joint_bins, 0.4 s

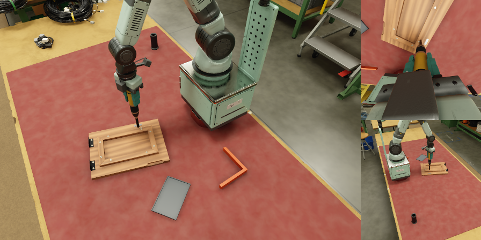R joints 10 21 5 132 -4 27 -23, 341 -68 970, 0 0 -100, 37 -93 0, 32. Camera 552 655 1690, -33 -57 -76, -86 51 -1

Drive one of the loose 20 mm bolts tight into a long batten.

126 126 128 134 128 125 130 0
